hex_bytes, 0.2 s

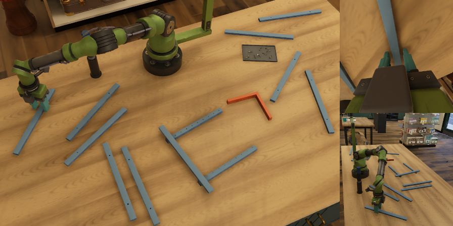R -511 1152 843, 0 100 0, -97 0 26, 38. Camera 1171, 0 82 57, 100 1 0

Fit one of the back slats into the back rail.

8008008008008008009FF
